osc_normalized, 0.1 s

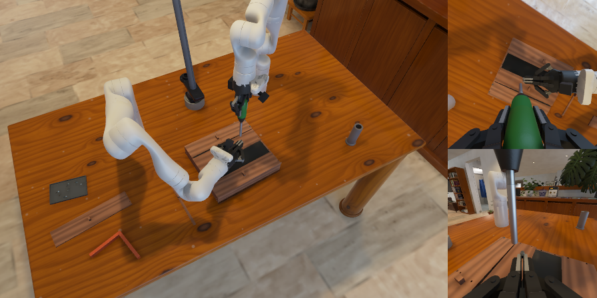R 410 22 888, -49 84 -25, 86 50 -1, 2. L 380 42 1074, 2 -2 -100, 50 -86 3, 38. Camera 1078 -391 1966, -51 27 -82, 45 89 1

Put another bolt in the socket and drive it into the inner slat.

[-0.008, 0.009, 0.002, 0.000, 0.000, 0.000, 1.00, 0.000, 0.000, 0.000, 0.000, 0.000, 0.000, 1.00]
